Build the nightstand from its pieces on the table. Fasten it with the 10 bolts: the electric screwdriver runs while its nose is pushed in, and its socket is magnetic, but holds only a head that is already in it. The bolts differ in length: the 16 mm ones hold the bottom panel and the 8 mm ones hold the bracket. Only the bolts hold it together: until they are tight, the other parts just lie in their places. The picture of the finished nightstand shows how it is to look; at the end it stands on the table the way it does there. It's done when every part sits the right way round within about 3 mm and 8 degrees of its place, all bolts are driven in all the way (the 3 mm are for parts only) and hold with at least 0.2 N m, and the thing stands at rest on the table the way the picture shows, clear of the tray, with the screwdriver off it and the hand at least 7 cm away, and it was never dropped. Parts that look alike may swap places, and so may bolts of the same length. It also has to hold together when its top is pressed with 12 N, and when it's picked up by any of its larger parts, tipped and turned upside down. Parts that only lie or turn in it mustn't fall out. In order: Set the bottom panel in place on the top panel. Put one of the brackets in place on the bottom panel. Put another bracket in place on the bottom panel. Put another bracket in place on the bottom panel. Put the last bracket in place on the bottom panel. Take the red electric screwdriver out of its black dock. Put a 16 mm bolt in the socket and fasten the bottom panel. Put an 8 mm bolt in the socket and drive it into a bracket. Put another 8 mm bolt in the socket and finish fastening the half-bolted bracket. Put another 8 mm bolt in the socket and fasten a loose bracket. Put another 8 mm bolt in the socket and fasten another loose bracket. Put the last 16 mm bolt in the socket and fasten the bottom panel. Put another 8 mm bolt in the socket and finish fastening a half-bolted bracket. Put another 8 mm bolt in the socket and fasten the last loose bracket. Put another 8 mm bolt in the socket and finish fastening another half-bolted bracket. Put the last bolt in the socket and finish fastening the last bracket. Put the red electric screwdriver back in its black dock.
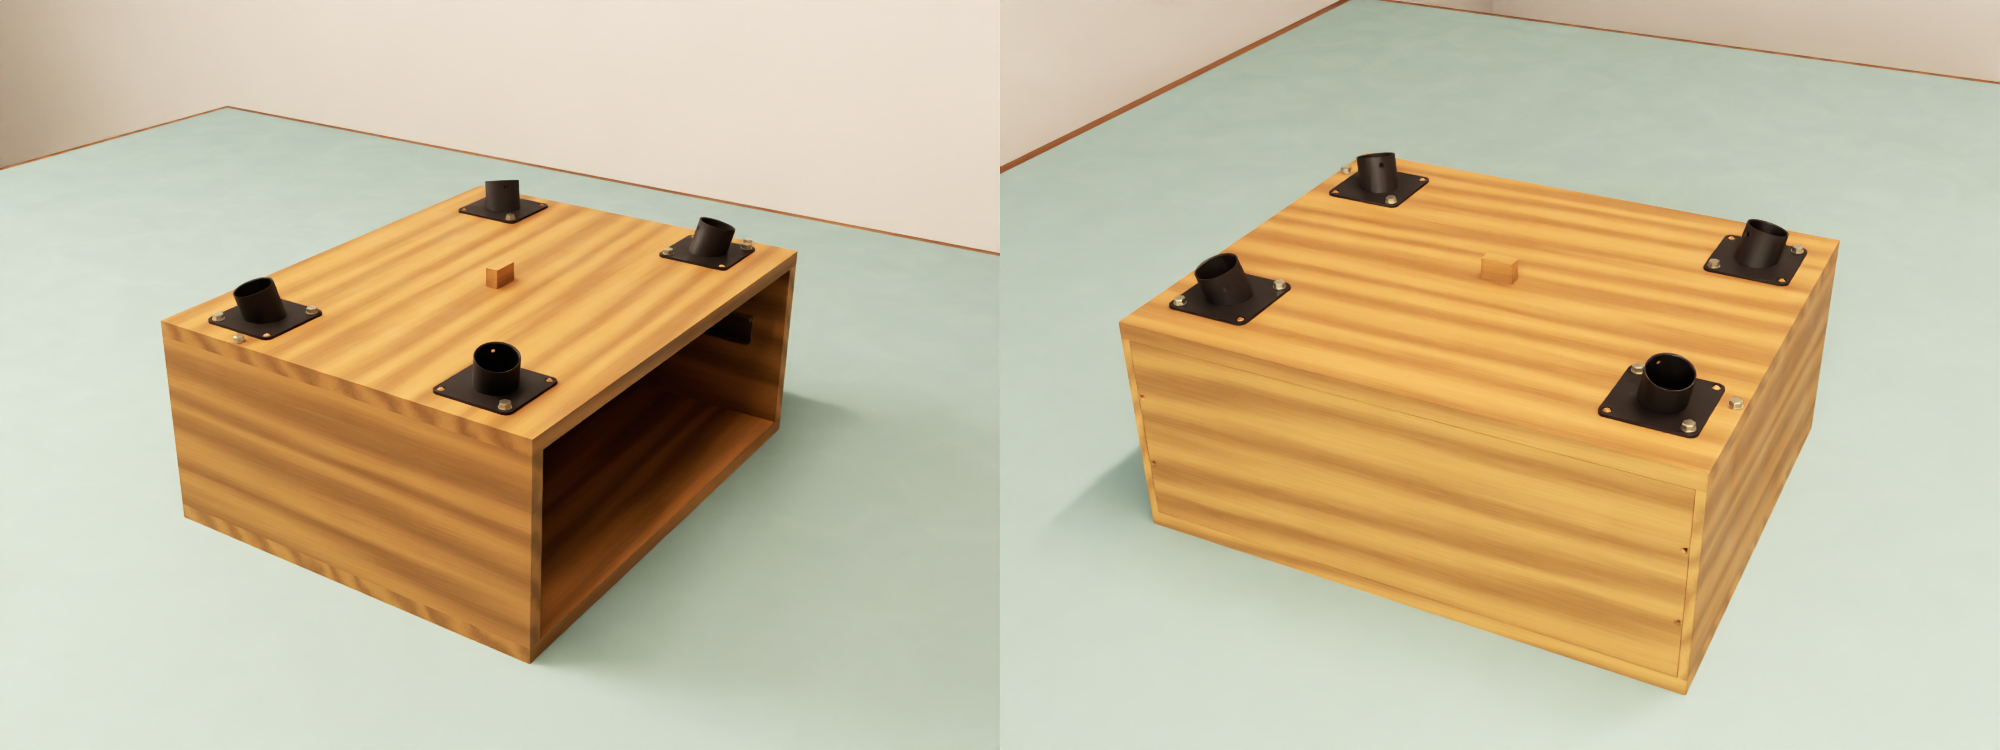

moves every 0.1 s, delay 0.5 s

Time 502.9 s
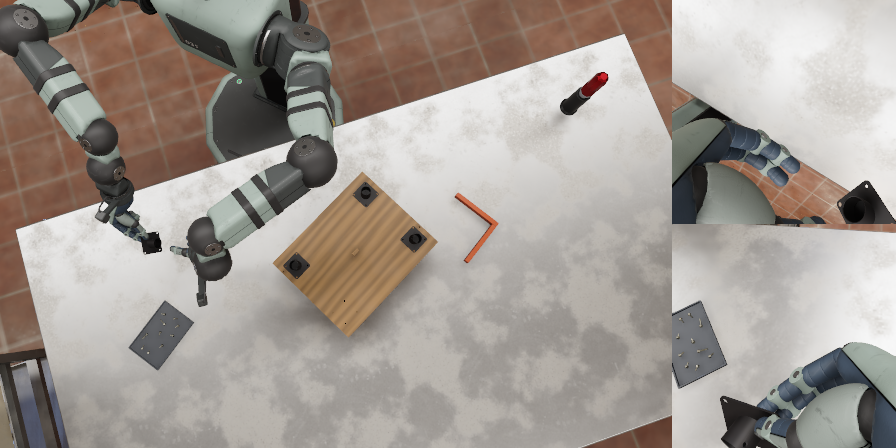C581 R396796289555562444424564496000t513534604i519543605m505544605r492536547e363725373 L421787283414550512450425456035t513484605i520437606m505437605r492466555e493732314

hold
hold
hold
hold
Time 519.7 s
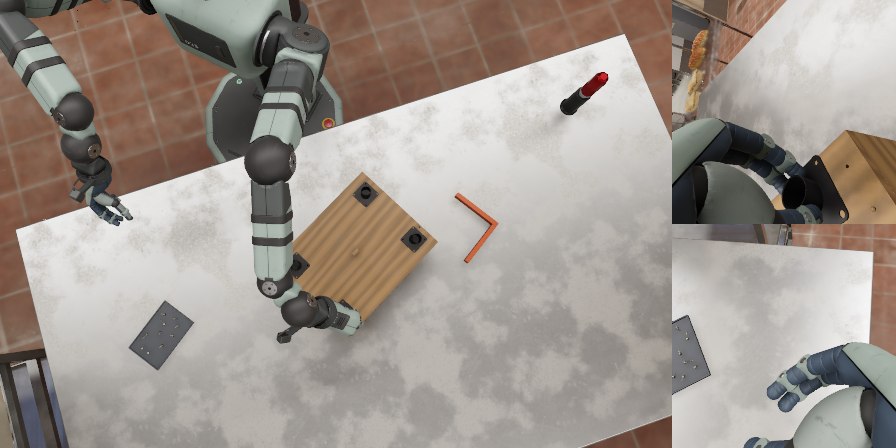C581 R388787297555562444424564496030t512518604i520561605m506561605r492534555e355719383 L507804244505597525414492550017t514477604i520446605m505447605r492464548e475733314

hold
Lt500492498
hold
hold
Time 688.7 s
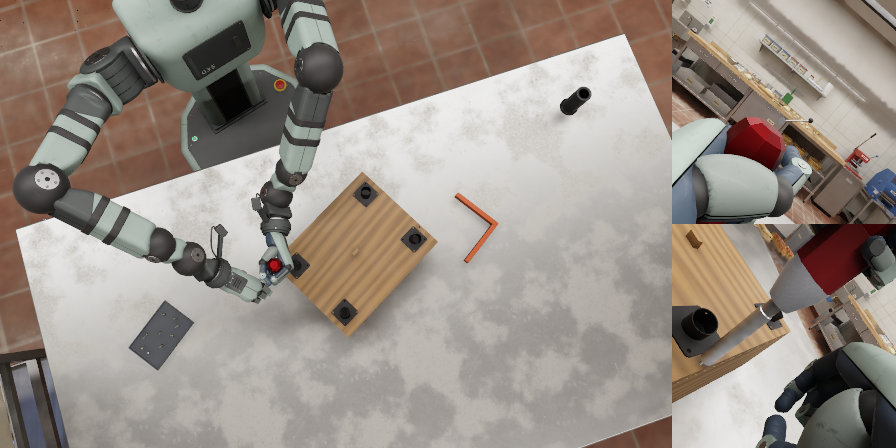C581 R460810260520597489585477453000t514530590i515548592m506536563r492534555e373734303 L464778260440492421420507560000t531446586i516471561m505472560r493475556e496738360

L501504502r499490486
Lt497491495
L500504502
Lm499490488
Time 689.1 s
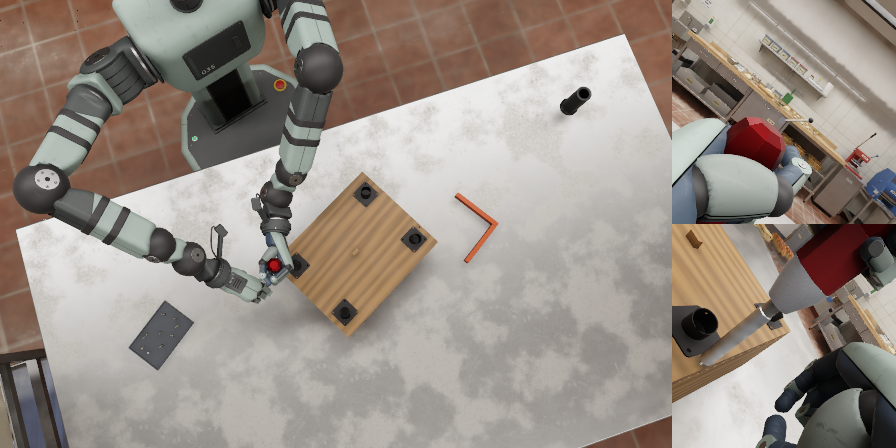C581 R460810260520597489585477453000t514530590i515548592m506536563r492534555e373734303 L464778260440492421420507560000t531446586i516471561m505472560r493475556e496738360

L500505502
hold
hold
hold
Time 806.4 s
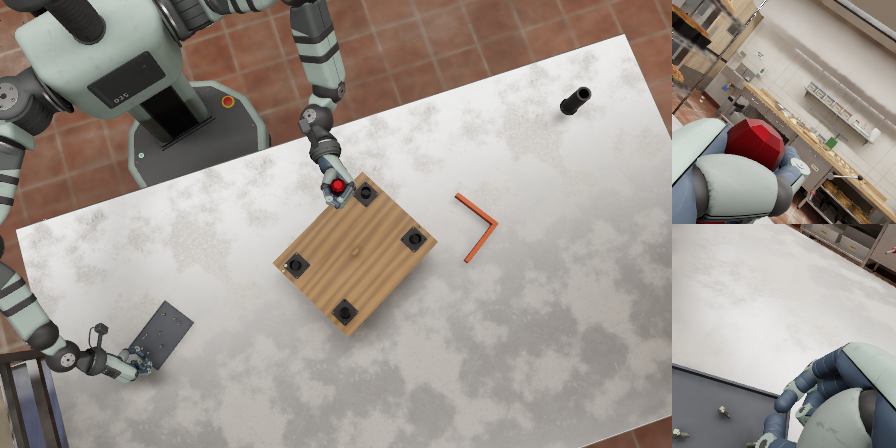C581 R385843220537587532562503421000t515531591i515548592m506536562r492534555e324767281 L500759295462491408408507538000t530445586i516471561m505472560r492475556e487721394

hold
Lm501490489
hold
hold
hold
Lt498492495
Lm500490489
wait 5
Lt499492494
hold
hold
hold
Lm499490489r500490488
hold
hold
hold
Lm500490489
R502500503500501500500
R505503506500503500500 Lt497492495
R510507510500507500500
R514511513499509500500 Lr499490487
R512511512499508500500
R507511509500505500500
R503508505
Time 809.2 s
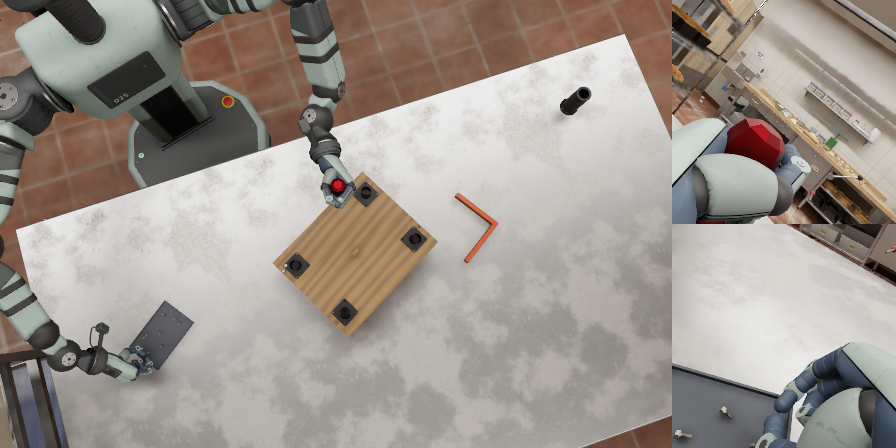C581 R386844220537587532561503421000t515531591i515548592m506536562r492534555e324767281 L500759295462491408408507538000t531445585i516471561m504472560r493475556e487721394

R502506503
R500503501
R499501501 Lm501490489
R499500501
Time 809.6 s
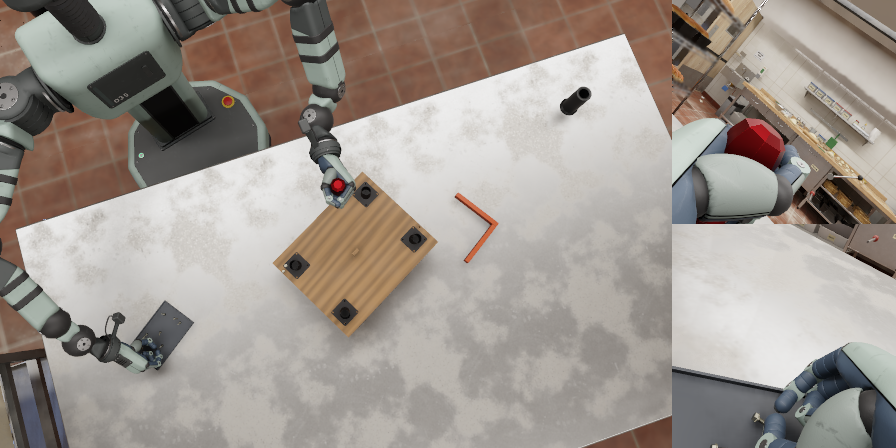C581 R391849224540588527551502414000t515531591i515548592m506536562r492534555e323767281 L500759295462491408408507538000t530445585i516471561m504472560r493475556e487721394

hold
hold
Ri500501500 Lm500490489
hold
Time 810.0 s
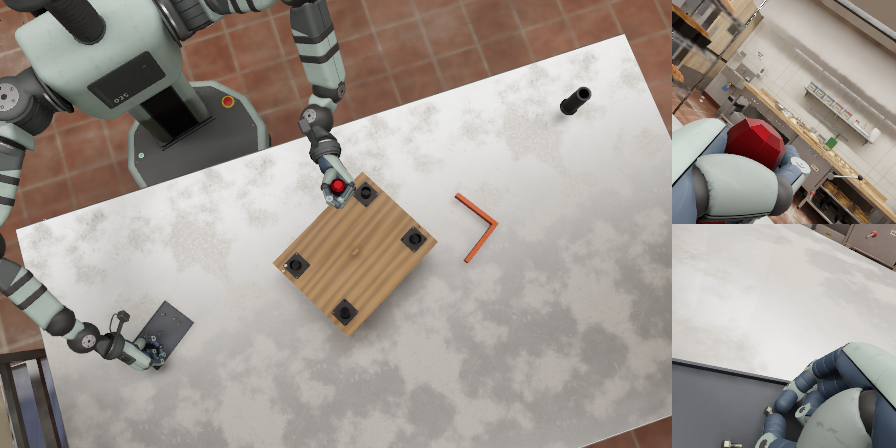C581 R391851225541587527551503414000t515531591i515548592m506536562r492534555e324768281 L500759295462491408408507538000t530445585i516471561m504472560r493475556e487721394

hold
Rt499499500
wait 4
Lm499490489
Rt500503500i500497500
Rt500504500i500496500
Rt500504500i500495500
Rt500504500
Rt500500499i500499499 Lm500490489
Rt500502498i500498498m500500498r500500498
Ri501497498m500500497 Lr499490487
Rt500503499r500500497
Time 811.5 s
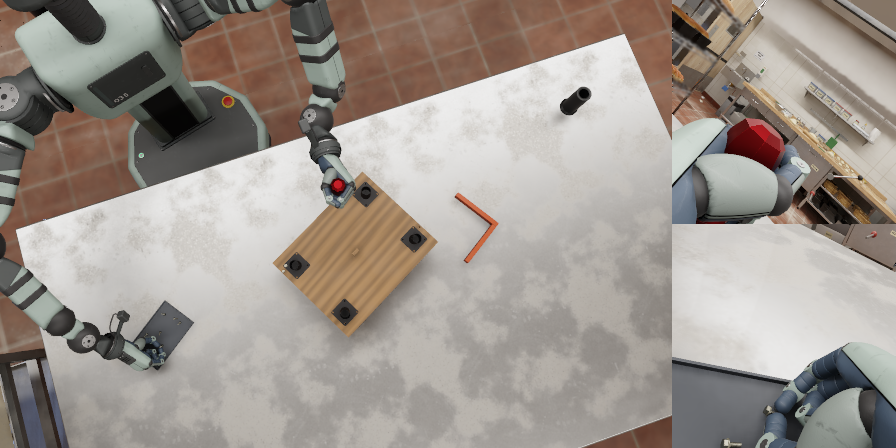C581 R391851225541587527551503414000t515533590i516546591m506536562r492534555e324769281 L500759295462491408408507538000t530445585i516471561m504472560r493475556e487721394

Rm500500497
Rm500500497r500500498
Rr500500498
Rm500500498
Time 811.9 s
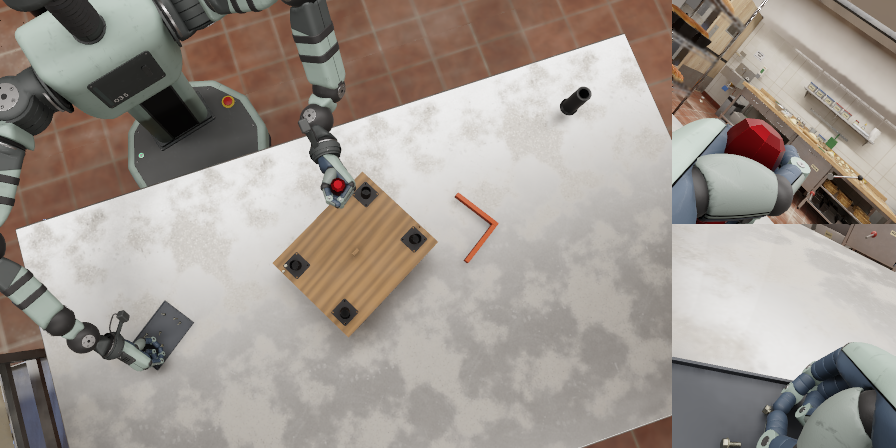C581 R391851225541587527551503414000t515534590i516545591m506536562r492534555e324769281 L500759295462491408408507538000t530445585i516471561m504472560r493475556e487721394

Rm500501499r500501498 Lm501490489
hold
hold
hold
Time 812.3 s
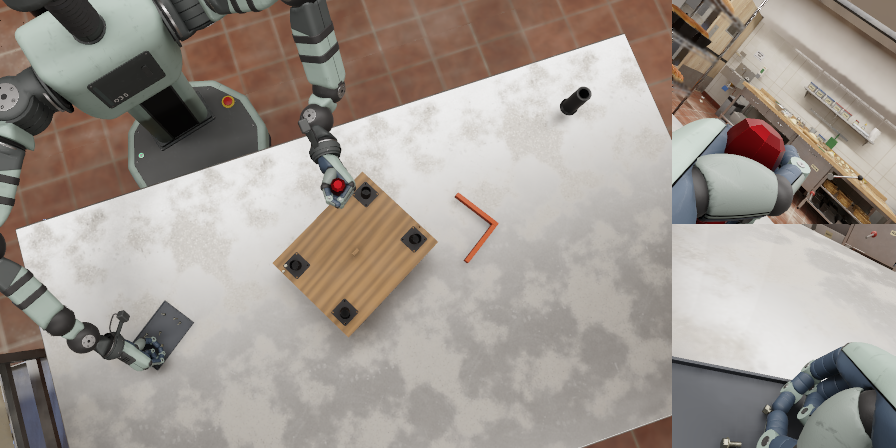C581 R391851225541587527551503414000t515534590i516545592m506536559r492534552e324769281 L500759295462491408408507538000t530445585i516471561m504472560r493475556e487721394

hold
Lm500490489
hold
hold
hold
Rt501503499
hold
hold
Lm499490489
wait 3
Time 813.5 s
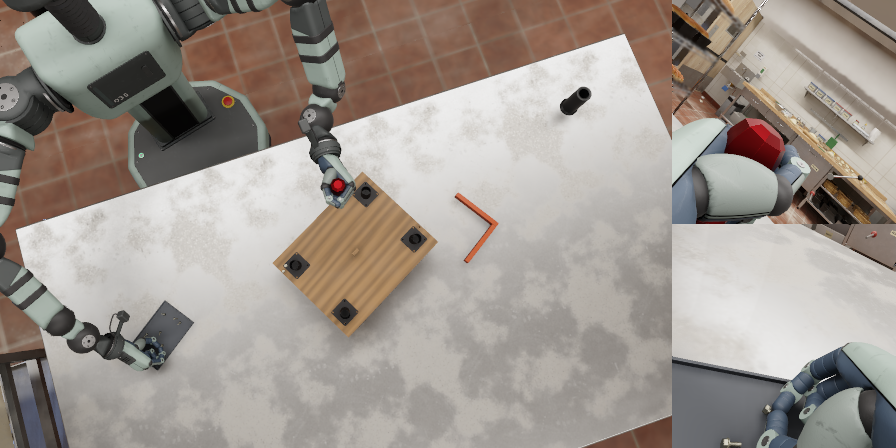C581 R391851225541587527551503414000t515534590i516545592m506537556r492535550e324769281 L500759295462491408408507538000t530445585i516471561m505472560r493475556e487721394

hold
hold
Lm500490489
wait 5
Lm501490489
hold
L497500499500500501500
L493501496499500503500
R500498501 L487504491499500505500
R500496501 L481507486498501508500
R499493501 L473509481497501512500m500490489
R499489501 L468511476496501515500
R499484503500500499500 L464513473495501516500
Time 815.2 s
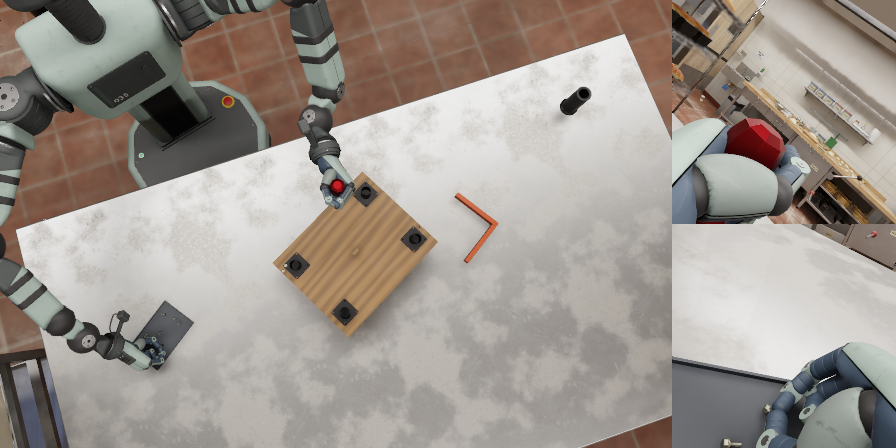C581 R391851225541587527551503414000t515534590i516545592m506537556r492535550e324769281 L499759294462490408408506538000t530445585i516471561m505472560r493475556e487721394

R499480506 L462514472495501517500
R499474510501500498500 L461514471495501518500
R499470513502500497500 L462513472495501518500
R498468517502500497500 L462514472495501517500m499490489
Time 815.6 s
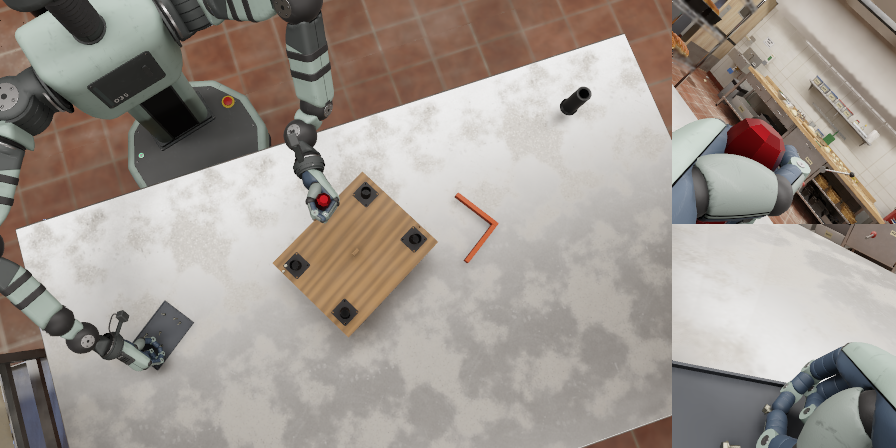C581 R391850225540587527551503414000t515534591i516545592m506537556r492535550e323768281 L492762288463483409408496538000t530445585i516471561m505472560r493475556e486724387

R498467519502500497500 L463515472495501517500
R499467520502500497500e479490510 L463515472495501518500
R499468519503500497500 L463514472495501518500
R499471517502499497500 L462514472495502518500
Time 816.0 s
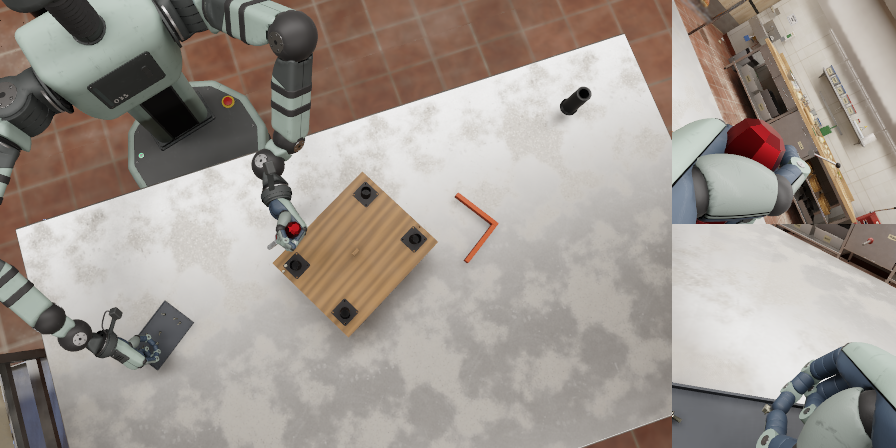C581 R391841228543586527550502414000t515534591i516545592m506537556r492535550e319762283 L474769274469465412413474541000t530445585i516471561m505472560r493475556e484732373

R499476514502499497500 L462513472495502517500
R499484511 L463513473496501516500
R500489507501500499500 L464513475496501516500
R500494504 L468512479496501513500m500490489
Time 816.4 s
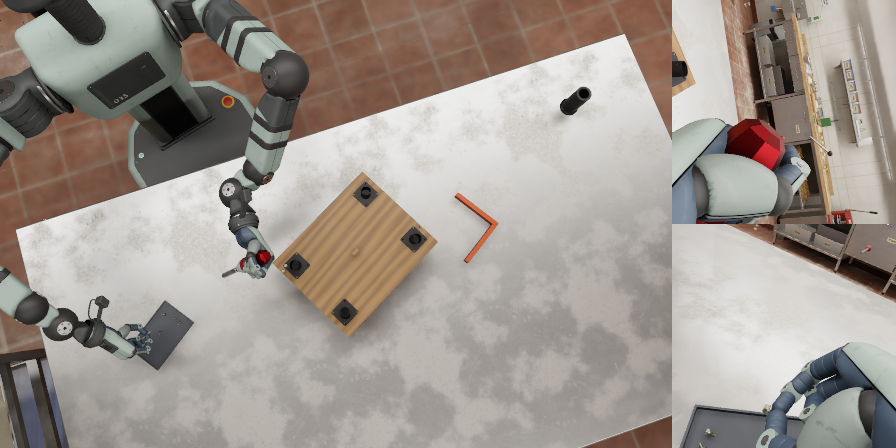C581 R390827235547583530550502414000t515534591i516545592m506537556r492535550e310756287 L458775261479451416423455546000t530445585i516471561m504472560r492475556e479745360

L471511482497501510500
L477508488499501507500
L483506493500501504500
R501498502 L490503498
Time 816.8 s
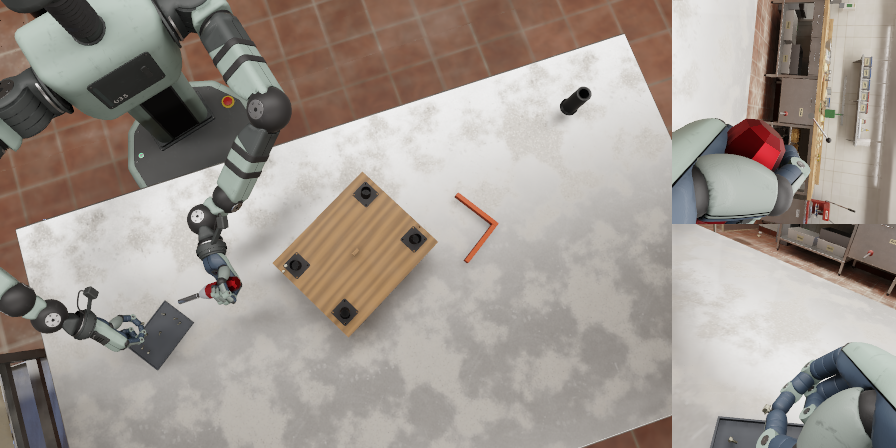C581 R390818240549581532551503414000t515534591i516545592m506537556r492535550e303754290 L442780249491441420437441551000t530445585i516471561m504472560r492475556e470761349

L494501500
Lm501490489
Li501491485
hold
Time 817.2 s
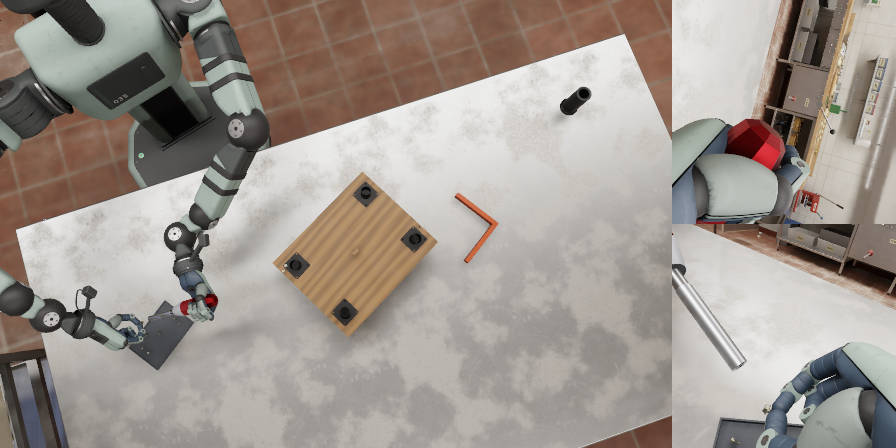C581 R390818240550581532551503414000t515534591i516545592m506537556r492535550e303754291 L431785241498437422446435554000t530445585i516471561m504472560r492475556e458772343

L500498502500500501500
hold
hold
hold
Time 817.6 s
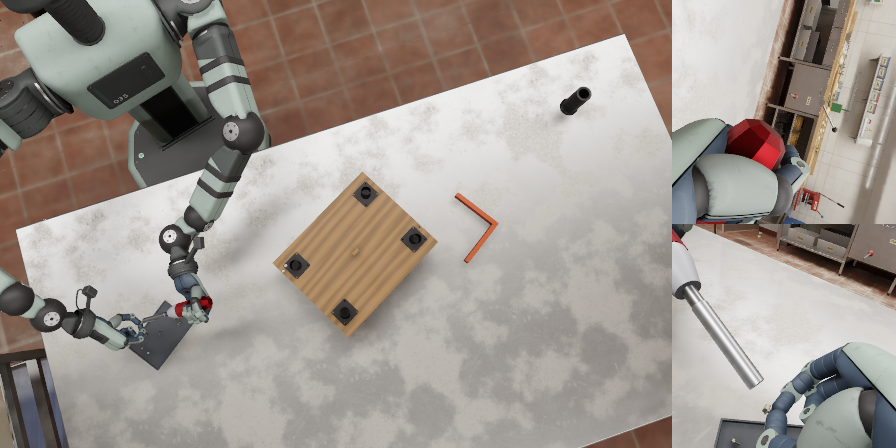C581 R390818240550581532551503414000t515534591i516545592m506537556r492535550e303753291 L428786241498437422447435554000t530445585i516471561m505472560r492475556e454774342

Lm500490489
hold
hold
hold
Lm499490489
hold
Li502492484
hold
hold
hold
hold
hold
Lm501490489
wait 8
Lm499490489
hold
hold
hold
Lr500490487
hold
Rt501503498
R500499501501500499500
R500499501502500497500 Lm500490490
R500499501503499494500 Lr499490487
R499499502504499492500t500503498 Lt498492495
R499498501506499491500 Lm501490489
R499499501507499489500
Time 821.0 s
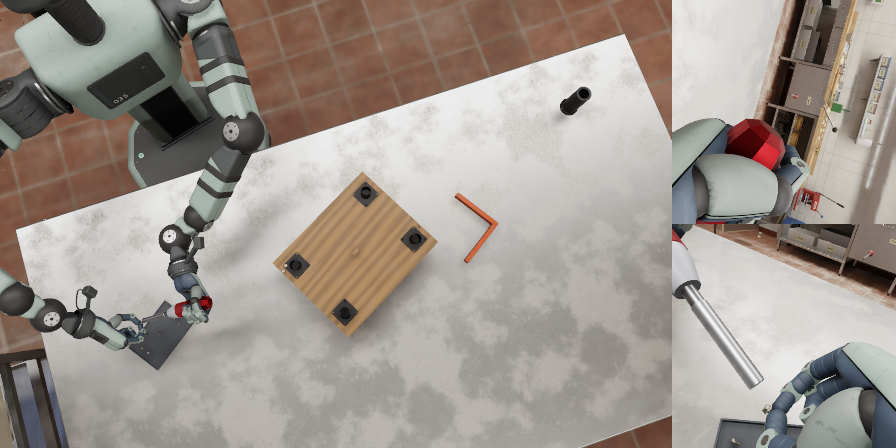C581 R390818240550581532551503414000t515534591i516545592m506537556r492535550e303754291 L428786241499437422447435554000t530445585i516471561m504472560r493475556e454774342

R500499502507499488500
R500499502507499488500
R500499501508499488500
R499500501508499488500 Lm500490489
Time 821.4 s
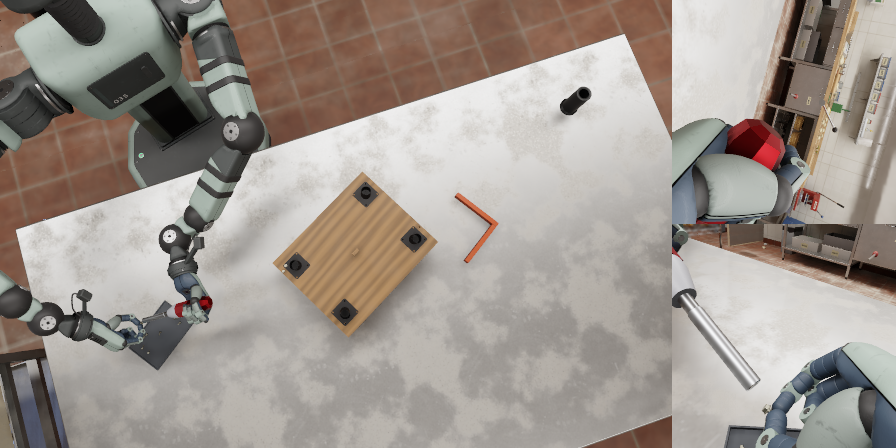C581 R390817240555575536552503415000t515534590i516545592m506537556r492535550e302756291 L428786241499437422447435554000t530445585i516471561m504472560r493475556e454774342

R500499501507499487500
R500499502507499487500
R500499503507499488500
R500499502507499489500
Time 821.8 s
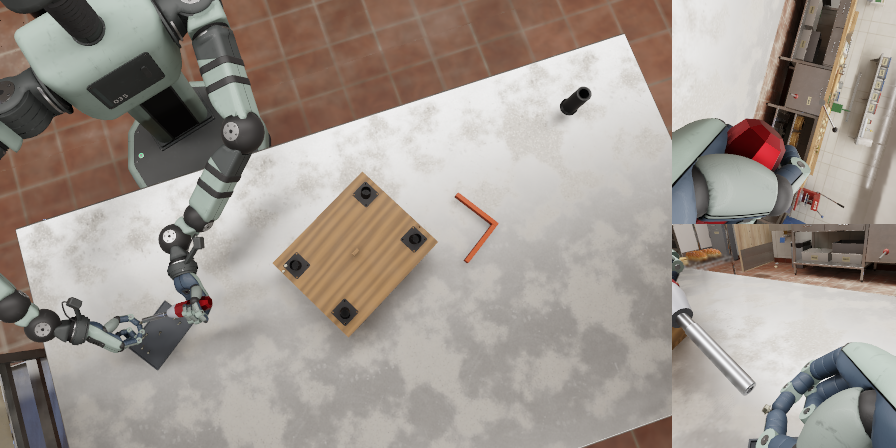C581 R390817241567558545554503416000t515534590i516545592m506537556r492535550e301760291 L428786241499437422447435554000t530445585i516471561m505472560r493475556e454774342

R501499502506499491500
R500499502505499493500 Lm499490489
R500498502503500495500
R500498502501500497500
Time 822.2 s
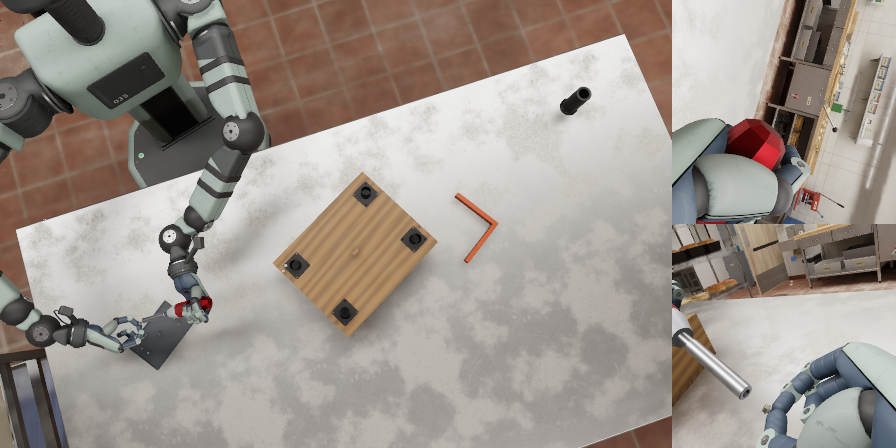C581 R390817240575542551556502417000t515534590i516545592m506537556r492535550e302766290 L428786241499437422447435554000t530445585i516471561m505472560r493475556e454774342

hold
hold
R501499502
Lm500490489
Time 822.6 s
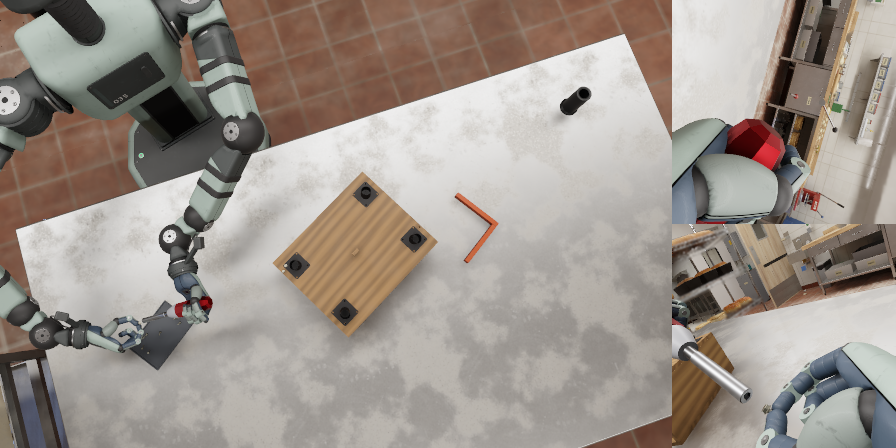C581 R390816241579526556557502418000t515534590i516545592m506537556r492535550e304772289 L428786241499437422447435554000t530445585i516471561m505472560r493475556e454774342

hold
hold
hold
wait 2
Lr499490487
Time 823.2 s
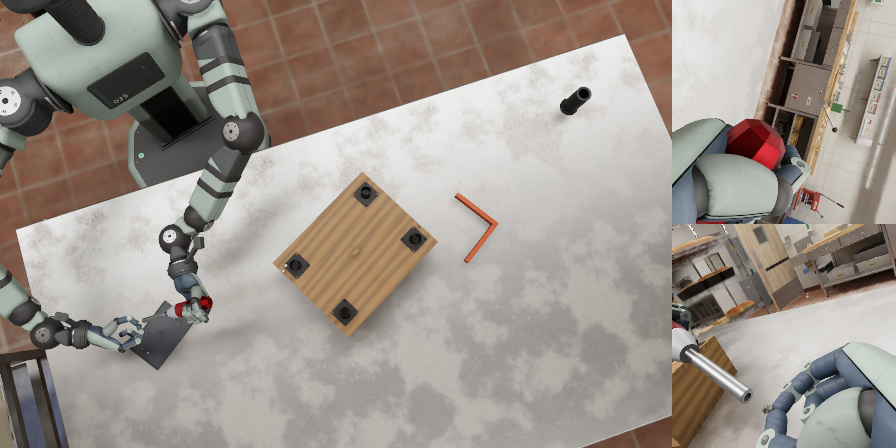C581 R390816241579524556557502418000t515534590i516545592m506537556r492535550e304773289 L428786241499437422447435554000t530445585i516471561m505472560r493475556e454774342

hold
hold
Lm501490489
hold
hold
hold
Lm500490489
hold
hold
hold
hold
hold
hold
hold
Lm499490489
hold
hold
hold
Lm500490489
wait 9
Lm501490489
hold
hold
hold
Li501492484m500490489
hold
R500498502499501499500
R500498502497502499500
R499497502495503498500
R499497502493504498500
R499498503492504498500
R500497502493504498500
R500498502494504498500
R500498503496503498500 Lm499490489
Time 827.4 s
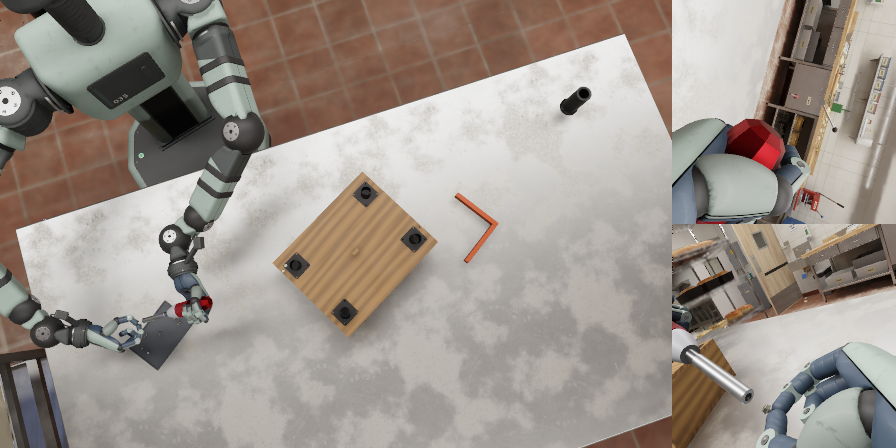C581 R390816241581525554556499417000t515534590i516545592m506537556r492535550e304773290 L428786241499437422447435554000t530445585i516471561m505472560r492475556e454774342

R500498503497501499500
hold
hold
Lm500490489
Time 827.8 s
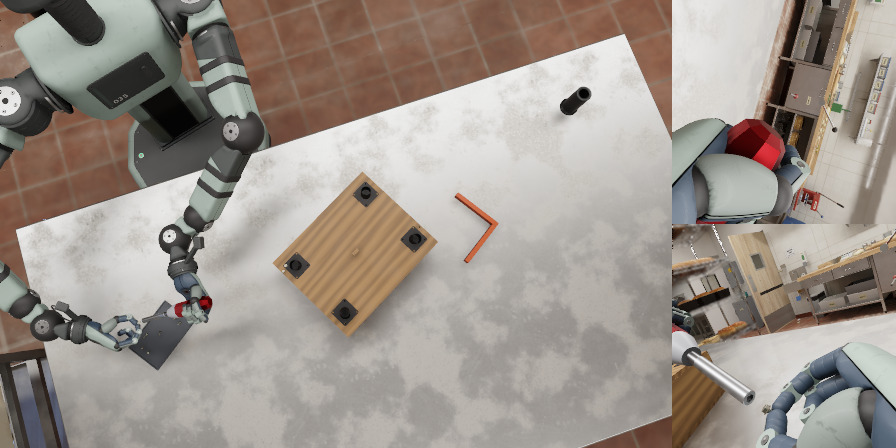C581 R390815241584527546551488415000t515534590i516545592m506537556r492535550e301773291 L428786241499437422447435554000t530445585i516471561m505472560r492475556e454774342

hold
Li502492484
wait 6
Lm501490489
hold
hold
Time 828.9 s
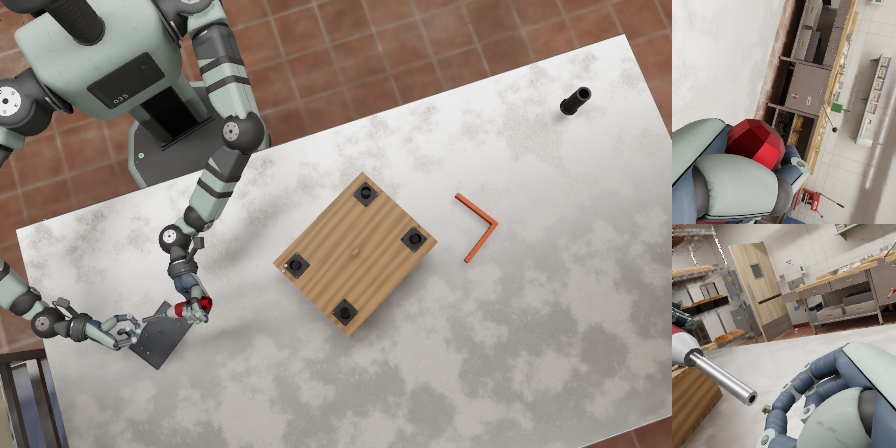C581 R390815241585528544549485414000t515534590i516545592m506537556r492535550e301773291 L428786241499437422447435554000t530445585i516471561m505472560r492475556e454774342

hold
Lm500490489
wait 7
Lt498492495
Lm499490489
hold
hold
hold
hold
Lm500490489
hold
hold
hold
hold
hold
hold
Lr500490487
Lm501490489
hold
hold
hold
Lm500490489
hold
Lr499490487
hold
hold
hold
hold
Lm499490489
hold
hold
hold
R501498502500501500500
R502496502 Lm500490489
R504495503499501500500
R505495504499501499500
R504496503
R503498502
R503499502 Lr499490487
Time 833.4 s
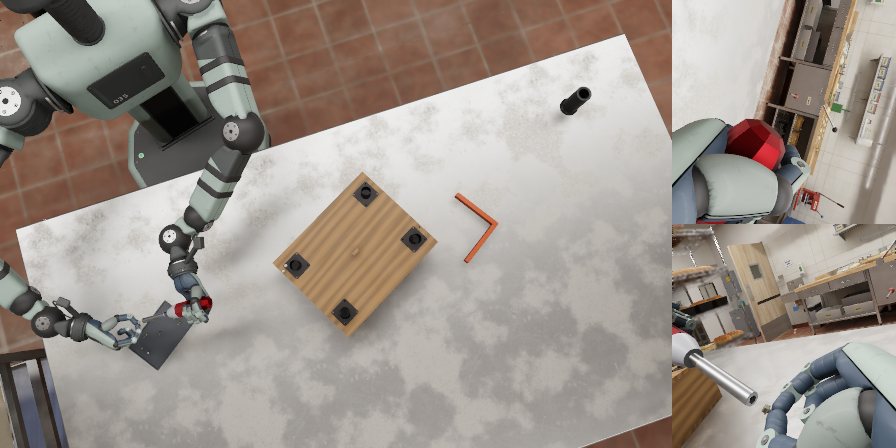C581 R390815241586528543548485414000t515534590i516545592m506537556r492535550e300773291 L428786241499437422447435554000t531445585i516471561m504472560r493475556e454774342

R502499501
R502499501
R502499501499501501500
R502499502500503504500
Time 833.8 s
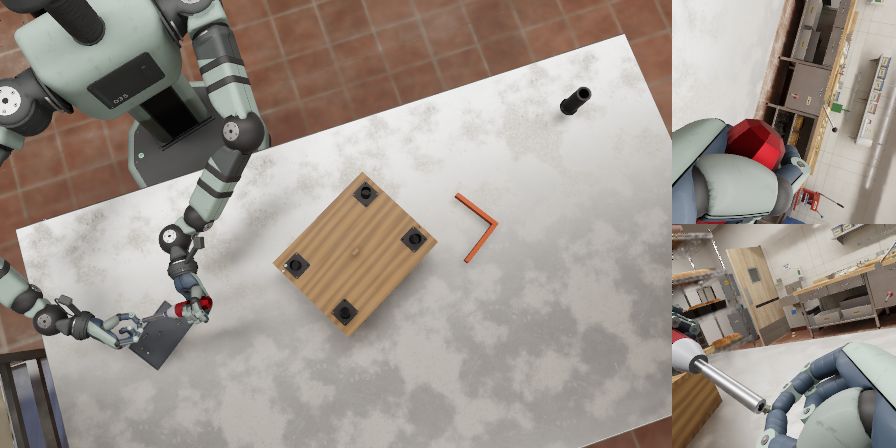C581 R392814241586527542547484413000t515534590i516545592m506537556r492535550e300773291 L428786241499437422447435554000t531445585i516471561m504472560r493475556e454774342

R501498502500504508500 Lm501490489
R500497502500505510500
R500497502500506511500 Li501492484
R500497503500506512500
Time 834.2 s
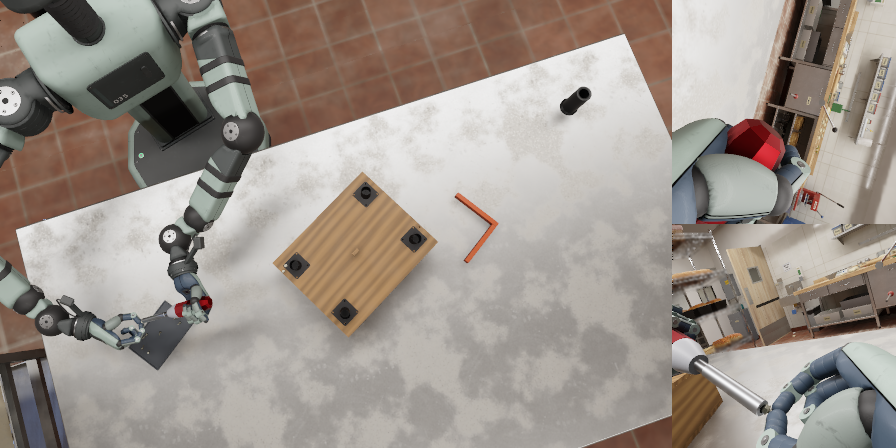C581 R393814241586527542547484414000t515534590i516545592m506537556r492535550e301773291 L428786241499437422447435554000t531445585i516471561m504472560r493475556e454774342

R500497503500506513500 L500499501m500490489
R500497503500507513500
R500496502500507513500
R500496502501506514500 L500498502
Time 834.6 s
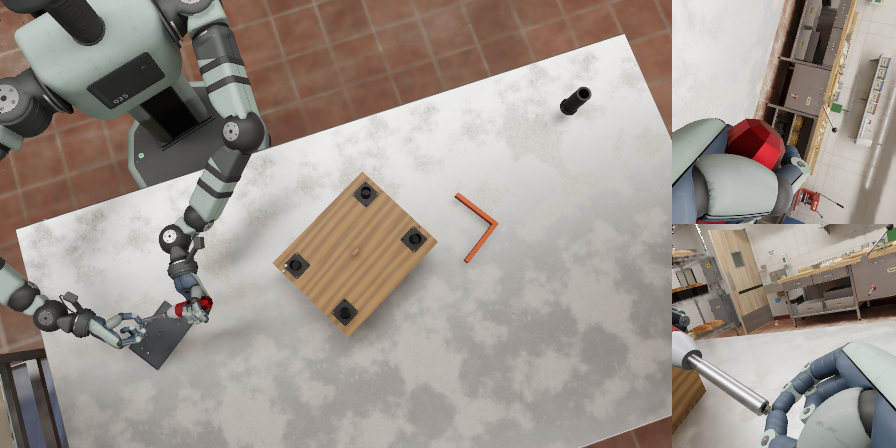C581 R393814241585537537543489410000t515534590i516545592m506537556r492535550e298769292 L428786241499437422447435554000t531445585i516471561m505472560r493475556e454774342

R500496503502505513500
R501497502506501512500
R501498501510498511500
R500498501510498509500
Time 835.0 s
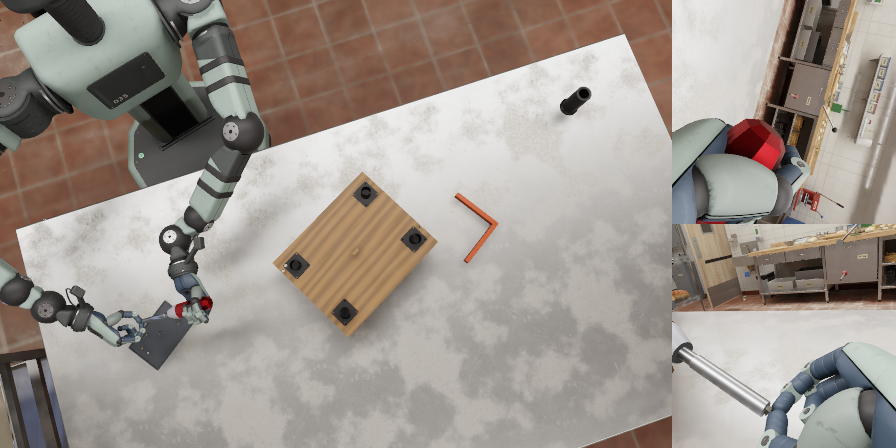C581 R393814241580552528535497406000t515534590i516545592m506537556r492535550e295765295 L428786240499437422447435554000t531445585i516471561m505472560r493475556e454774342

R500498501506499507500 Lm499490489
R500498502498503504500 Lt498493496
R500498503490507501500
R499498504485509499500
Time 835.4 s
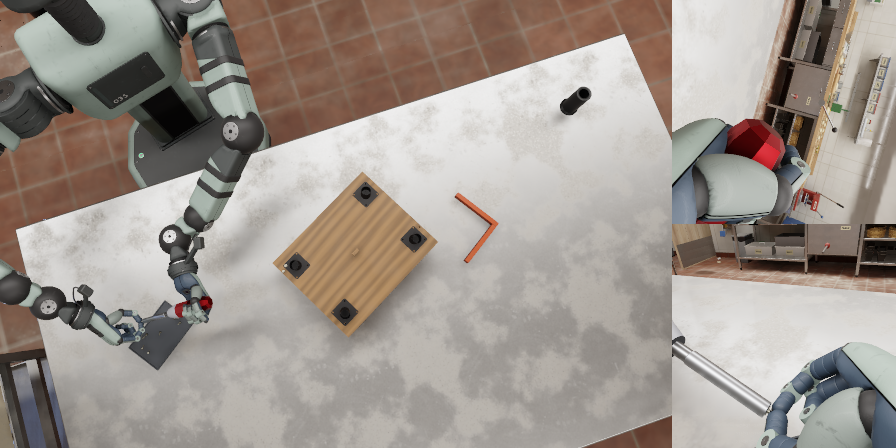C581 R393813242570565529531509405000t515534590i516544591m506537556r492535550e296761294 L428786241499437422447435554000t531445585i516471561m505472560r493475556e454774342

R500498503484509498500
R501499503485509499500 Li502492484m500490489
R501499503487508500500t501503499
R501499503495504502500e500504499
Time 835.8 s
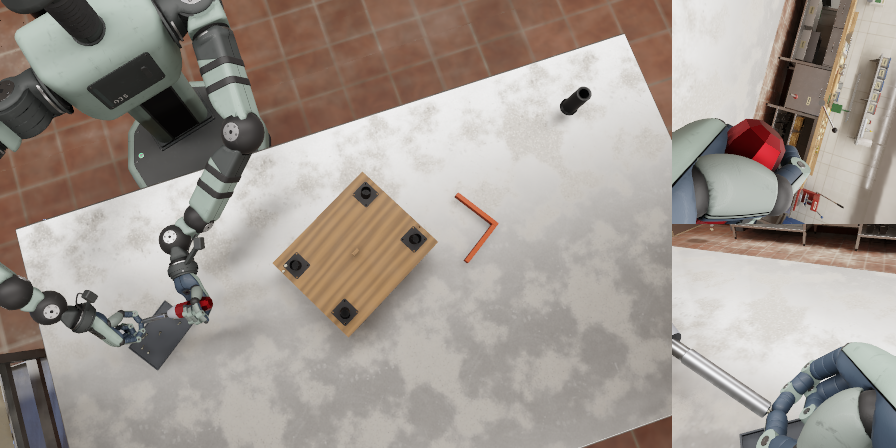C581 R393813242565569533529517406000t515534590i516544591m506537556r492535550e300757292 L428786240499437422447435554000t531445585i516471561m504472560r493475556e454774342

R500498502503501504500
R500498501507499505500 Lt497492495
R500498501508498505500
R498499501506499504500
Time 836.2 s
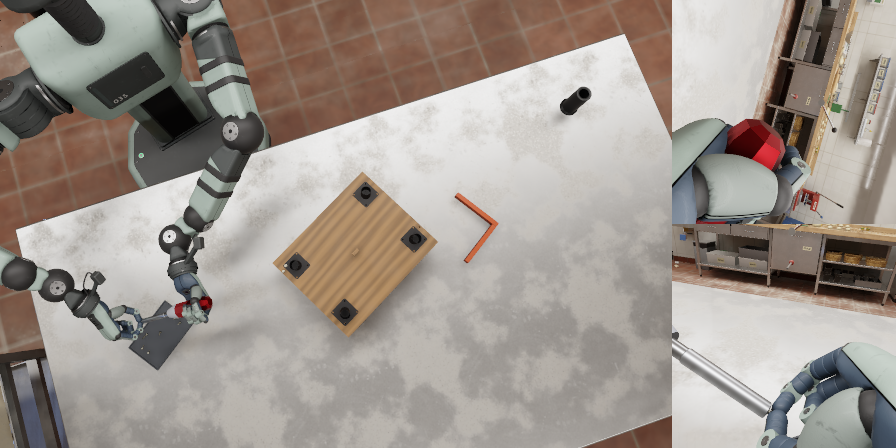C581 R392813242569572505515493401000t515534590i516544592m506537556r492535550e295760295 L428786241499437422447435554000t531445586i516471561m504472560r493475556e454774342

R495501501
R493501500 Lm501490489
R494501500
R497501501t499502499i500498499
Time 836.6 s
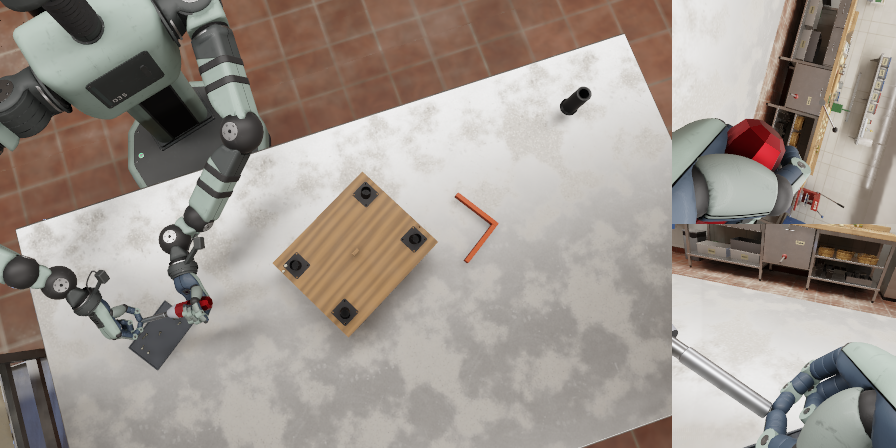C581 R392813242565576507514498401000t515534591i516545592m506537556r492535550e296759294 L428786241499437422447435554000t530445586i516471561m504472560r493475556e454774342

hold
Lt498492495
Ri500498499 Lm500490489
hold
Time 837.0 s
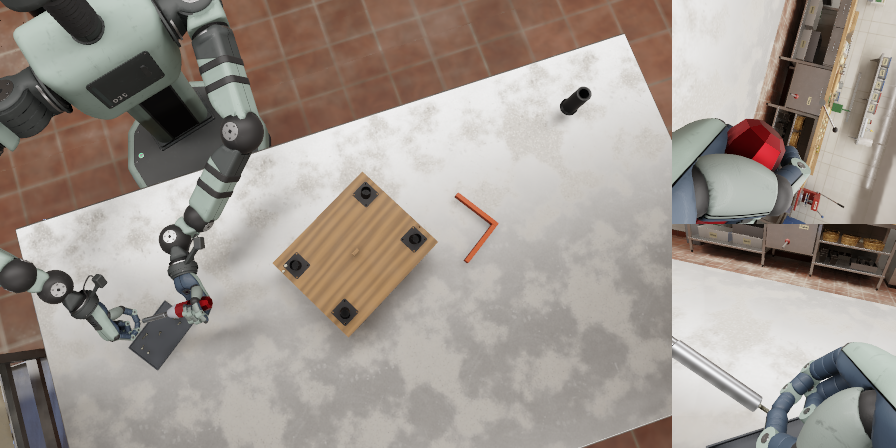C581 R391814242563577511514502401000t516535590i516544591m506537556r492535550e297758294 L428786241499437422447434554000t530445586i516471561m504472560r493475556e454774342

hold
hold
hold
hold
Lm499490489
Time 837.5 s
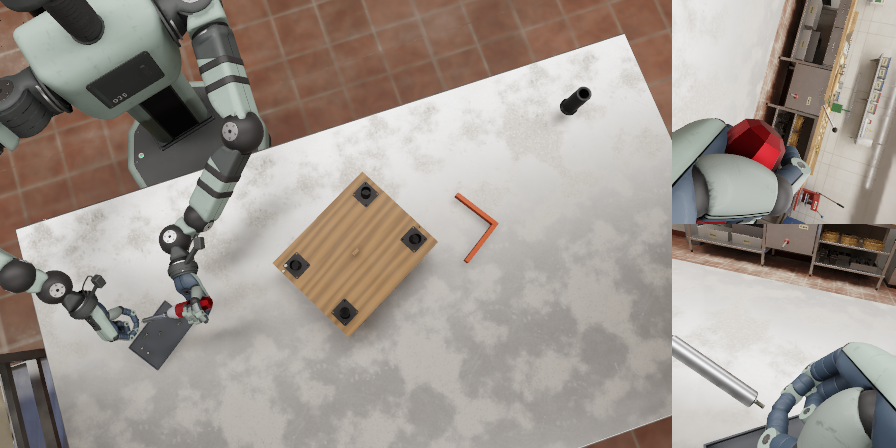C581 R390814241563577511514502401000t515535590i516543591m506537556r492535550e296759294 L428786241499437422447435554000t530445586i516471561m505472560r493475556e454774342

hold
hold
hold
hold
hold
Lm500490489
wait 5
Lm501490489
hold
hold
hold
